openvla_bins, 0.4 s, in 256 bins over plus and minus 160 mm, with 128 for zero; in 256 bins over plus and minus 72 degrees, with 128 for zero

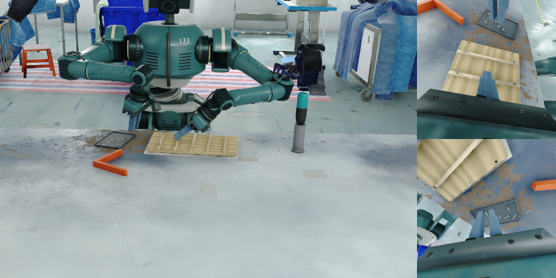R -264 -46 1913, -22 78 58, -46 44 -77, 12. L -107 -11 1916, -75 60 28, 7 -35 93, 0. Base. Camera 705, 3 -94 -35

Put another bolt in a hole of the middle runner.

96 141 149 133 123 163 28 128 129 128 128 128 128 0 128 128 128
